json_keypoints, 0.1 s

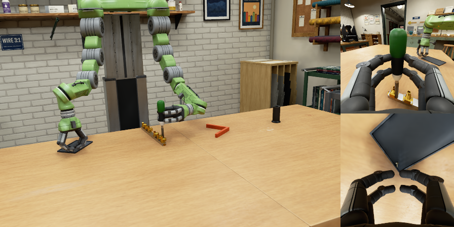R 550 -392 781, 11 4 -99, -34 94 0, 9, tips 18 -12 131, 18 12 131, -18 12 130, -18 -12 131. L 603 11 893, 38 -92 2, -92 -38 -2, 21, tips 19 19 146, 18 -18 144, -18 -18 144, -18 20 146. Base. Camera 1858 -417 1242, -91 34 -25, 36 93 -5
{"right": {"points": [537.0, -396.2, 899.9, 554.5, -405.0, 780.7, 544.8, -378.2, 780.7], "thumb": [18.1, -12.5, 130.5], "index": [18.4, 12.1, 130.5], "middle": [-18.4, 12.3, 130.4], "ring": [-18.4, -11.9, 130.5]}, "left": {"points": [557.0, 122.2, 890.0, 584.1, 3.5, 892.3, 622.0, 19.3, 892.9], "thumb": [18.8, 19.4, 145.9], "index": [18.4, -17.7, 144.2], "middle": [-18.4, -18.2, 144.3], "ring": [-18.4, 19.5, 146.0]}, "base": [0.0, 0.0, 0.000]}

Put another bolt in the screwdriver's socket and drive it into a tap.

{"right": {"points": [537.1, -396.3, 899.8, 554.6, -405.2, 780.6, 544.8, -378.1, 780.6], "thumb": [18.1, -12.6, 130.6], "index": [18.4, 12.2, 130.7], "middle": [-18.4, 12.7, 130.9], "ring": [-18.4, -12.6, 131.2]}, "left": {"points": [556.3, 122.7, 890.1, 590.5, 7.0, 892.4, 614.3, 16.9, 892.7], "thumb": [18.8, -7.6, 132.9], "index": [18.4, 16.3, 127.1], "middle": [-18.4, 15.8, 126.3], "ring": [-18.4, -20.5, 122.0]}, "base": [0.1, 0.0, 0.000]}
